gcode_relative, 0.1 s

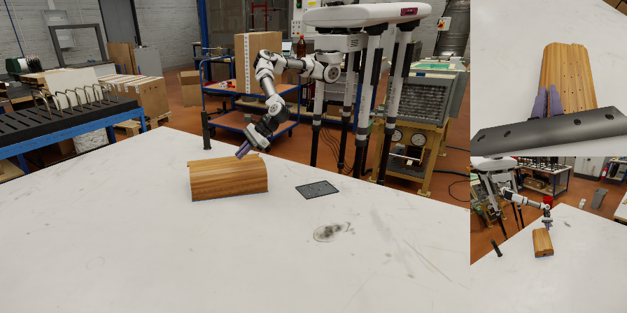R 891 160 174, 63 -32 -71, -17 -95 28, 6. Base. Camera 1449 1050 661, -47 -77 -42, -84 54 -5

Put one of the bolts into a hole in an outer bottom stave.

G91 G1 X18.5 Y-12.8 Z-0.6 A1.4 B-3.8 C-1.9 S0.0
